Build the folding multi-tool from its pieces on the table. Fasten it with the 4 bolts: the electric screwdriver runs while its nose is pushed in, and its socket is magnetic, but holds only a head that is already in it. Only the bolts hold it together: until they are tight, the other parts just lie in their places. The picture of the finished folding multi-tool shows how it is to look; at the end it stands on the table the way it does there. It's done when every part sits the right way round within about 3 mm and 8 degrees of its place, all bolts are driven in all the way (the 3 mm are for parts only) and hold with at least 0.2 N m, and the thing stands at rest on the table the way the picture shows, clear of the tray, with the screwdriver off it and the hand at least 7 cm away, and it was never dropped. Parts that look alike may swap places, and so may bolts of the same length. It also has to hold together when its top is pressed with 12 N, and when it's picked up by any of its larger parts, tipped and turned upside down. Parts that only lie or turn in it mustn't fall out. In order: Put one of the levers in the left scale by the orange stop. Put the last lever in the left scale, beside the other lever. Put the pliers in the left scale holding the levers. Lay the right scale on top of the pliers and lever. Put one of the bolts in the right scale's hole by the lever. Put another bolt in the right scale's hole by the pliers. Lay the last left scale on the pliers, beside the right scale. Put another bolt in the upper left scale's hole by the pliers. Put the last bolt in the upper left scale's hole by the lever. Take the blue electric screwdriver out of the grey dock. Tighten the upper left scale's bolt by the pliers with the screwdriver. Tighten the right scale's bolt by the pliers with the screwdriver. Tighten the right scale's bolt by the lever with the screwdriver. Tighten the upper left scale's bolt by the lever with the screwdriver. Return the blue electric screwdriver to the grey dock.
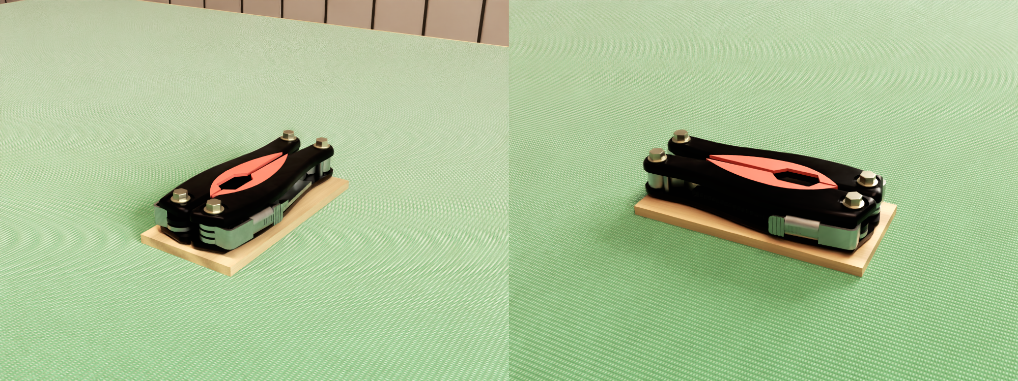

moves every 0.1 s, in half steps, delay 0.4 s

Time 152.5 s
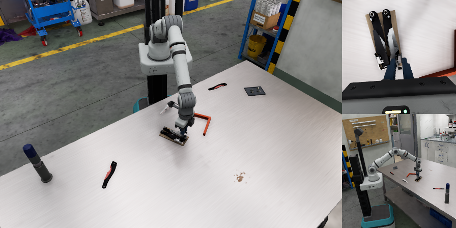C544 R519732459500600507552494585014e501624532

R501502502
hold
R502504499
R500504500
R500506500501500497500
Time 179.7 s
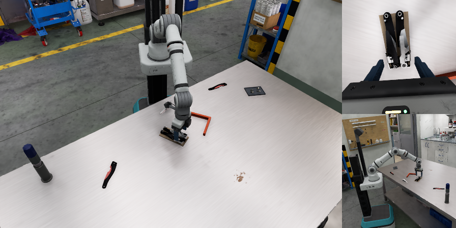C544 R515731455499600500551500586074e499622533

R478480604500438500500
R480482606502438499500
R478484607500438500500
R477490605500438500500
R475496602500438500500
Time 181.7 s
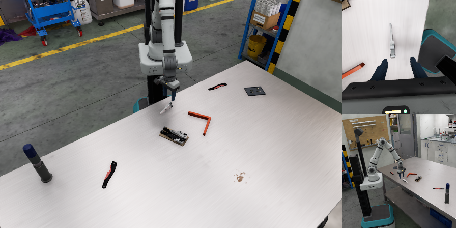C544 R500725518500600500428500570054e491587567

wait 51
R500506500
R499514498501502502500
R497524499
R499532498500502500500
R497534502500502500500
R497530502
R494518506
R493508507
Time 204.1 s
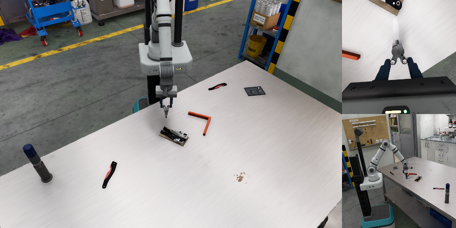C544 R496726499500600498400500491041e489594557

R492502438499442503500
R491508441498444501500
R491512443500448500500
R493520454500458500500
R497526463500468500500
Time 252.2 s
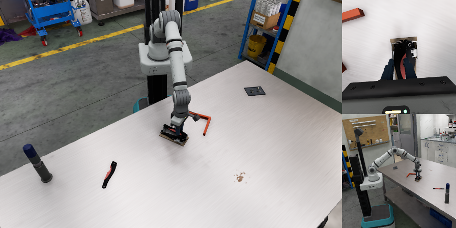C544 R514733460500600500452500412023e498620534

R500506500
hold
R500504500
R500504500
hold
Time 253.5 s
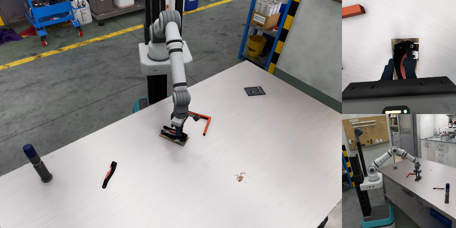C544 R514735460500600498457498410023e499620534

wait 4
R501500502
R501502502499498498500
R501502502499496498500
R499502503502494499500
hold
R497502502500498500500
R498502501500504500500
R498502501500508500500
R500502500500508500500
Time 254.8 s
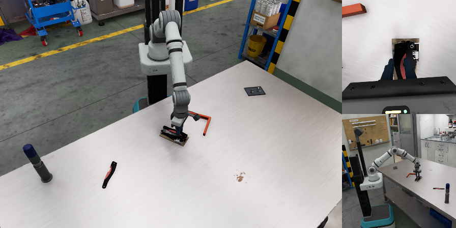C544 R514735460500600498459499409023e499620534

R500502500500504500500
R502500499500498500500
R503500501500492500500
R503500501500492500500
R502500499500496500500
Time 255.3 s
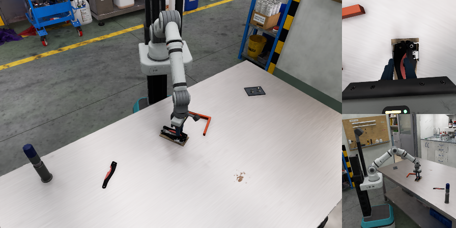C544 R514735460500600498456498410023e499620534

R501502497500504500500
R501502497500508500500
R501502497500508500500
hold
R500502500500500500500
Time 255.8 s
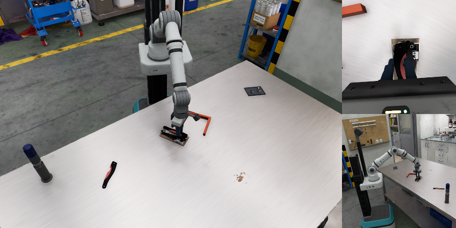C544 R514735460500600498459499409023e499620534

R500504500500496500500
hold
hold
R502502499500500500500
hold
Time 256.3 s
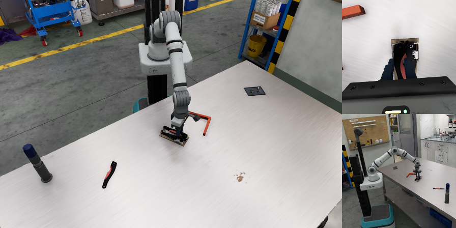C544 R514735460500600499457499410023e499620534

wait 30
R500502500500500500514
R500500500500500500503
hold
R501498502
hold
hold
hold
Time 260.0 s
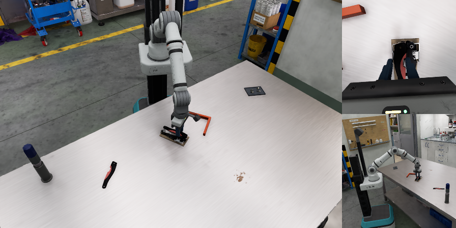C544 R515735460500600499457499410035e499620534

hold
hold
hold
hold
hold
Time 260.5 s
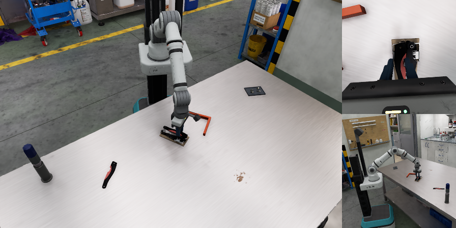C544 R515735460500600499457499410026e499620534

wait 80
R499494498
R502486499
R504476502
R510468508501504497489
R521462517502510496500
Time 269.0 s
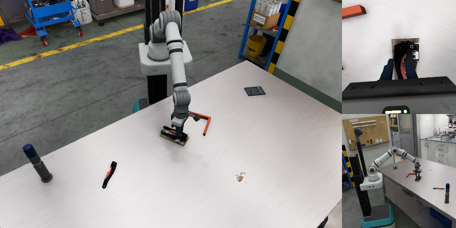C544 R515735460500600499457499410026e499620534

R535458527503516493500
R552462542506524491500
R565466553509530489500
R573472562511534488500
R580472564513536487500
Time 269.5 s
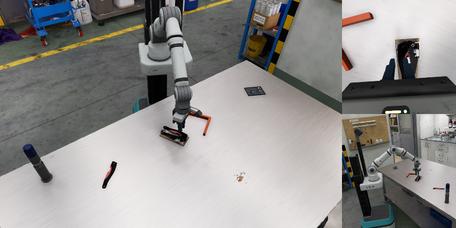C544 R517728462502600499453500412015e499616536

R585474565514538488500
R588478566517538489500
R588484569519538489500
R586486570519538489500
R588488569520536491500
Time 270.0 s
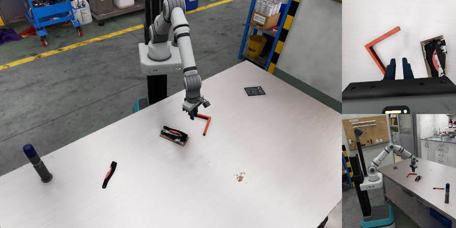C544 R533720475511599504434511426015e504608544

R589490568522536493500
R590490565523536494500
R590488565523536494500
R590490565524534496500
R588496566524534496500
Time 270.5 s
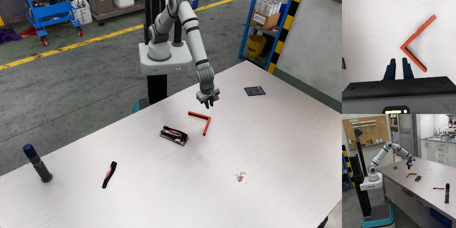C544 R557716493523596515414528457015e511604551

R586502567527534497500
R586504570528532498500
R586504570527532501500
R586506570527532501500
R585502568528532503500
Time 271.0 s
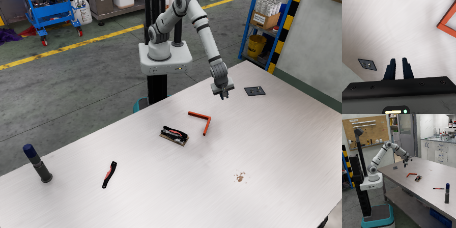C544 R579714510532591525407535492015e519603556

R585502568530530501500
R589506570529530504500
R590512572529530504500
R589514570531528506500
R584516567532528508500
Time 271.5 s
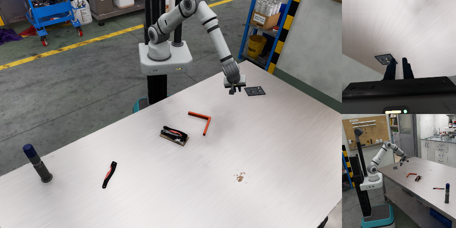C544 R601715527539584536409531527015e529606560

R582520560532526508500
R578524558529524507500
R565530550523520506500
R552532542518514505500
R536532529511510502500
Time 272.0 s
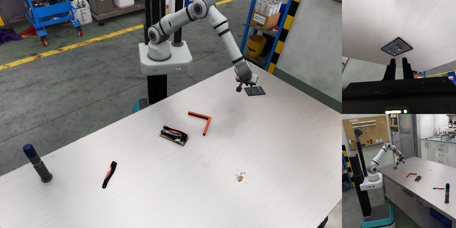C544 R622719545545576547418515555015e541613564

R521530517507506503500
R508522509
R505514504
hold
R500502500
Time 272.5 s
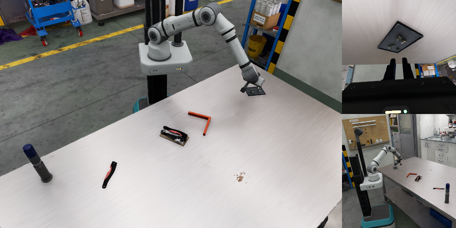C544 R636726556548570553426501567015e551622566

hold
hold
hold
hold
hold
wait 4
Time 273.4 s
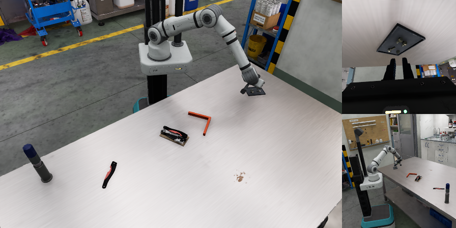C544 R637729557548570553426500567015e553625566

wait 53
R503500505
R507498510
R514500517502498499500
R523500523
R525504522
R522506519
R512512511499500498500
R508518504
R501522502
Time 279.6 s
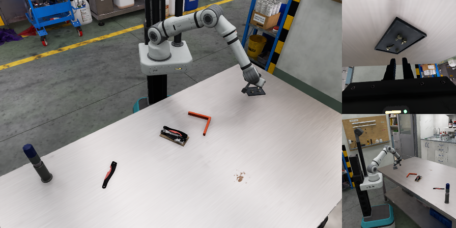C544 R640729560548570554426500567015e554626567

R500524500
R499522498
R499520498
R499516498
R500512500
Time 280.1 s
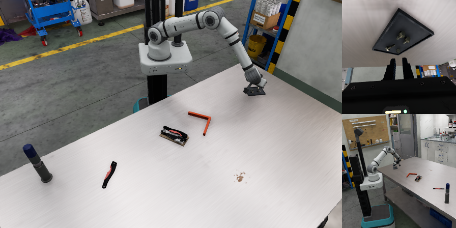C544 R643733562548569553425501567015e557629568

hold
hold
hold
hold
hold
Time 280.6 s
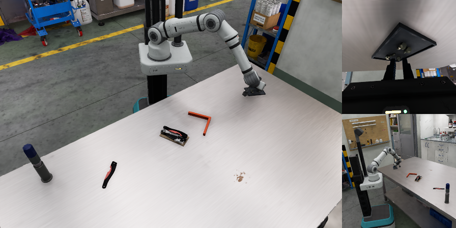C544 R643737562548569553425500567015e558632567

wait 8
R500500500500500500485
hold
hold
hold
hold
hold
hold
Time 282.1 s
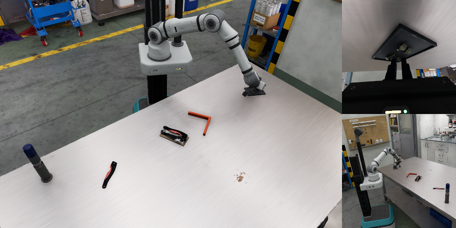C544 R643738562548569553425501567011e558632567

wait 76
R498498501
R498492501
R498484501
R495472496501500502500
R488464489501500504500
R474458476500500507500
R460456466498502511500
R445460450497504514500
R431466438495504518500
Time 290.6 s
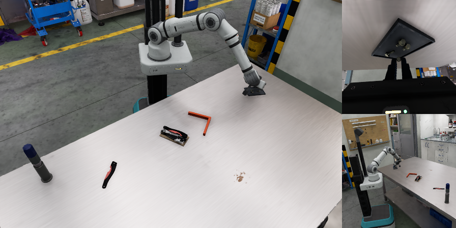C544 R643736562548569553425501567010e557630568

R420472428495506521500
R415476427494506523500
R412478424494508523500
R411480422492508524500
R415484425492508524500
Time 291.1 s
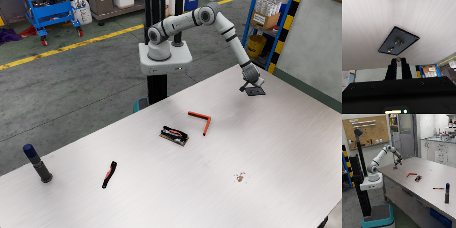C544 R631725552542575551427494569010e549621565

R419486427492508527500
R418488425490510528500
R414488423489510527500
R414488423489512527500
R415490425489512527500
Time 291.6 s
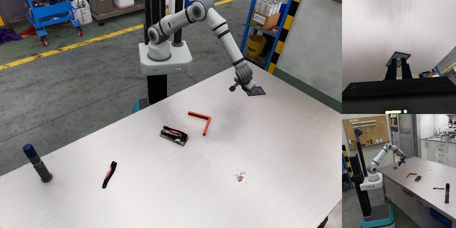C544 R610719533530585544434485574010e539614560

R414492423487512528500
R412494424486512529500
R414496423486514529500
R418500425486514529500
R419502427484514530500
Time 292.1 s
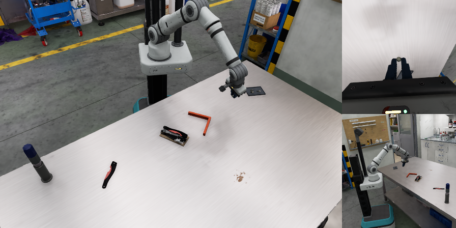C544 R589716514513593534447478582010e531612555

R419502427484516530500
R415502427484516530500
R411502425484516530500
R411502425482516531500
R411504425481516532500
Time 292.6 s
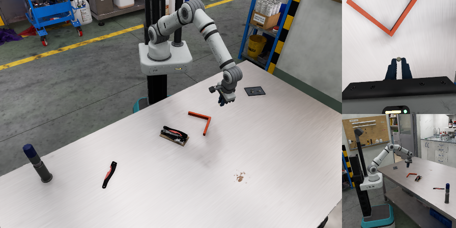C544 R568716495493597522462477590010e526614550

R414508423481516532500
R417512423481516530500
R420520424480516528500
R424526431482516527500
R436532442484512523500
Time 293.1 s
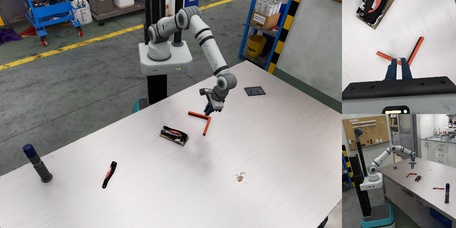C544 R548716478473596512479482596010e522619543

R452536458486510519500
R470536474491506511500
R484532487494502506500
R494522494
R499514498
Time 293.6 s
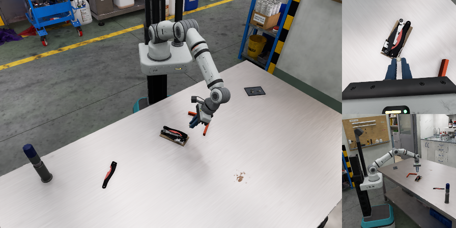C544 R526721458451587502497496600010e520632534

hold
hold
R501500502
hold
hold
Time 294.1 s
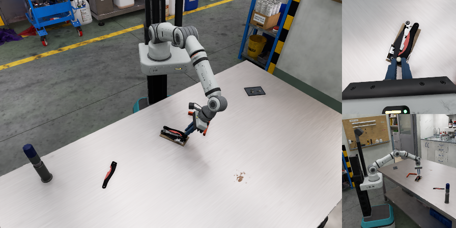C544 R522727454446584500500501600010e520638531

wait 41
R501502502500502500500
R501506502
R504510502
R504510502
R504508502
R503506501
hold
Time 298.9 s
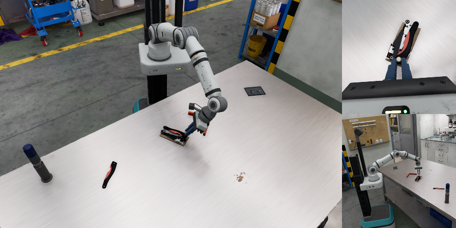C544 R522728454446584500501500600010e520639531

R500504500
R500500500
hold
hold
hold
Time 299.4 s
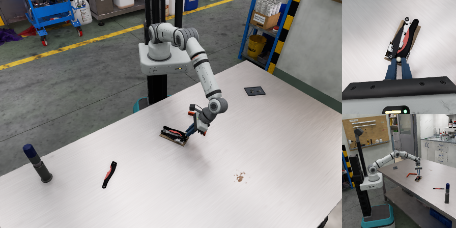C544 R523730454446584500501501600010e521640531

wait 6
R500500500499500503500
R500500500499500506500
hold
R502502499
R502502499499500498500
R503502501
hold
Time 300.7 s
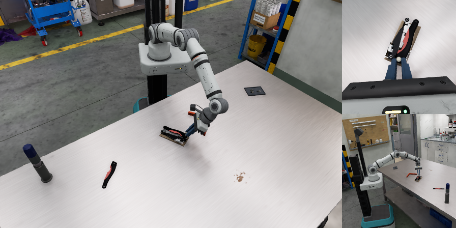C544 R523730454444583500501501600010e521640531

R504498502501500497500
hold
R504498502503500498500
R501500502503502501500
R501500502501502502500
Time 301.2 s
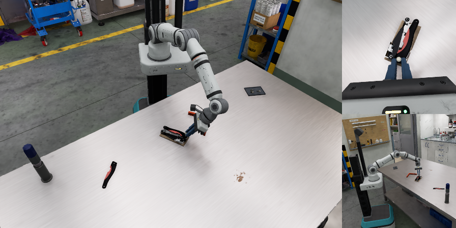C544 R523730454444583499501501600010e521641531

R500500500499500503500
R500498500499498503500
R498498501498498501500
R498500501497498499500
hold
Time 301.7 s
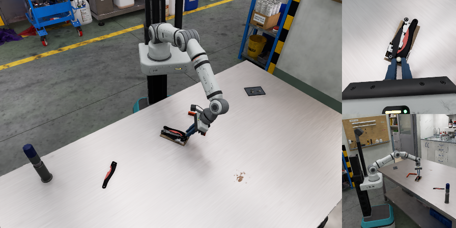C544 R524730455444583501502500600010e521641530

R501500497499500498500
hold
R500500500502502499500
hold
R500502500
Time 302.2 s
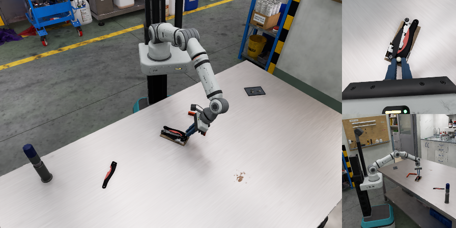C544 R523730455443582499500501600010e521640531

R500504500499500498500
R500506500499498496500
R497504499
R497502499501500497500
hold
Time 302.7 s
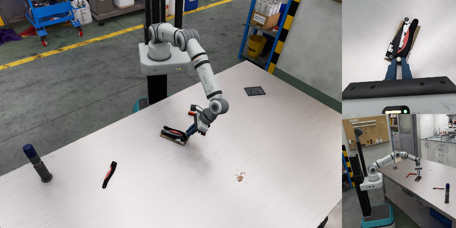C544 R524731455444583500501501600010e521641530

R499502498
hold
hold
hold
hold
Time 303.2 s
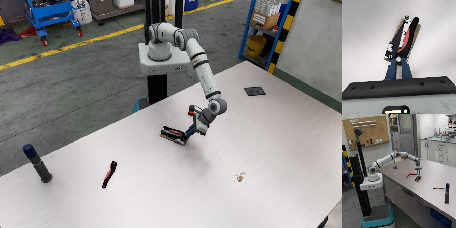C544 R523732455446584500501500600010e521640530

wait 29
R498500501500500500514
R498500501500500500506
hold
R500500500
hold
hold
hold
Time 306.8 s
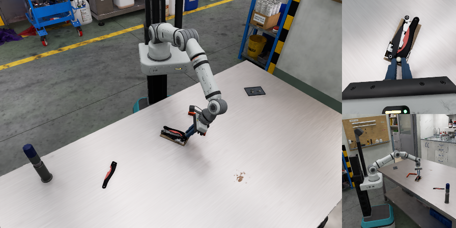C544 R523732455446584500501500600013e520641530

hold
hold
hold
hold
hold
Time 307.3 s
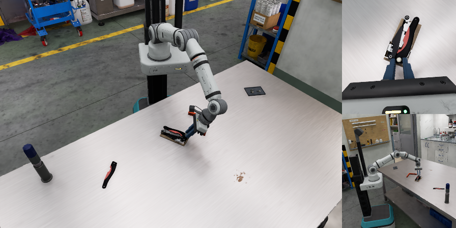C544 R523732454446584500501500600016e521641530

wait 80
R500494500
R498486501
R498472501
R499460503
R501452502
R500450500
R499458498
R500472500
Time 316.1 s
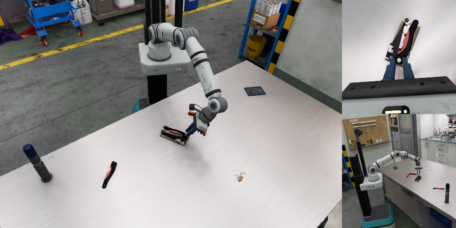C544 R523728455446584500501500600016e520639531

R500486500
R500494500
hold
hold
hold
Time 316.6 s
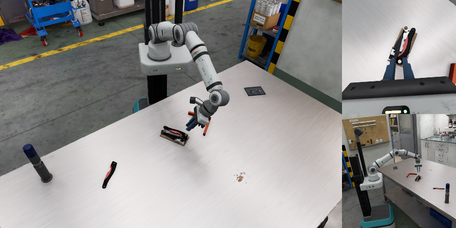C544 R523719455446584500501500600016e519634533

hold
R494500499 B496500492
R474500494500504500500 B489500477
R437498489500510500500 B480501455
R402498484499516498500 B472501436
R386500485499516498500 B467500422
R395498494500514500500 B467499415
R423498501500510500500 B471497415
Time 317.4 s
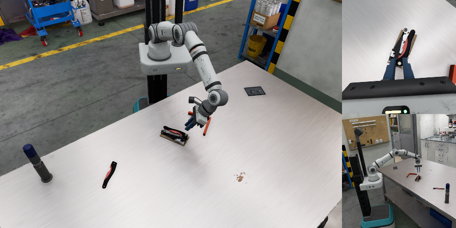C544 R519719455446584502503500600016e517633534

R460500501500506500500 B478496421
R500500500498500501500 B488495434
R542500494501494502500 B493494453
R580502490501488502500 B485495470
R599498493500484500500 B471494481
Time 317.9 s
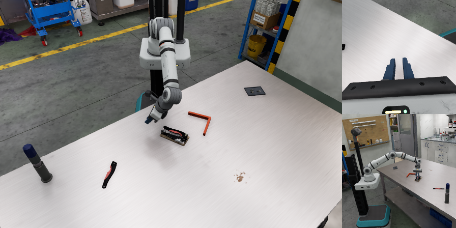C544 R469718466449584516530500595016e490632542

R582492500498486501500 B457495481
R546496500 B449496480
R522502500500498500500 B445497480
R510500500 B446497481
R507498500 B452498481
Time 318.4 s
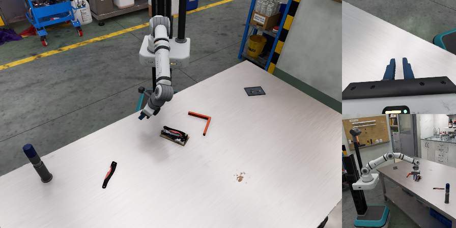C544 R467719475449584517532500595016e488633551

R506500498 B464498481
B479498481
R505502497500498500500 B491498484
R514502495 B495499495
R544500497500494500500 B494498512
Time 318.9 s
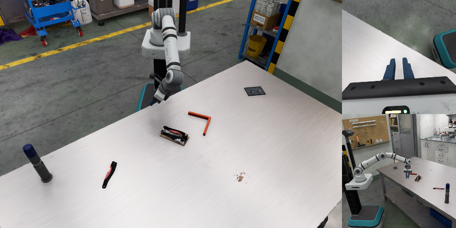C544 R476718500448584515528501596016e494633576

R573498501500488500500 B492498530
R599498503500484500500 B491498549
R608500507500484500500 B489499564
R607500512500484500500 B487500578
R597500519500484500500 B486501588
